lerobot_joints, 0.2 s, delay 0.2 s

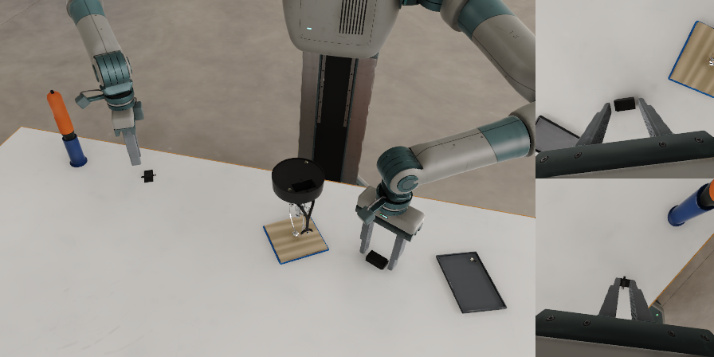R joints 81 77 -98 118 -100 75 -75, 462 -455 834, 0 1 -100, -89 -46 -1, 20. L joints 77 38 -96 101 -103 78 39, 589 196 786, -1 0 -100, -43 -90 0, 61. Torso joints 694. Base. Camera 1274 125 1626, -71 -19 -68, -26 97 -1
{"right_j1.pos": 80.7, "right_j2.pos": 77.0, "right_j3.pos": -98.4, "right_j4.pos": 117.9, "right_j5.pos": -100.4, "right_j6.pos": 75.2, "right_j7.pos": -75.2, "right_grip.pos": 16, "left_j1.pos": 76.8, "left_j2.pos": 38.2, "left_j3.pos": -96.1, "left_j4.pos": 100.8, "left_j5.pos": -102.9, "left_j6.pos": 78.1, "left_j7.pos": 38.8, "left_grip.pos": 47, "t1.pos": 693.6, "forward.pos": 0.0, "left.pos": 0.0, "turn_left.pos": 0.0}

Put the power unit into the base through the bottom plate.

{"right_j1.pos": 80.7, "right_j2.pos": 77.0, "right_j3.pos": -98.4, "right_j4.pos": 117.9, "right_j5.pos": -100.4, "right_j6.pos": 75.2, "right_j7.pos": -75.2, "right_grip.pos": 16, "left_j1.pos": 76.4, "left_j2.pos": 38.1, "left_j3.pos": -96.3, "left_j4.pos": 100.5, "left_j5.pos": -103.4, "left_j6.pos": 77.6, "left_j7.pos": 38.8, "left_grip.pos": 47, "t1.pos": 693.6, "forward.pos": 0.0, "left.pos": 0.0, "turn_left.pos": 0.0}
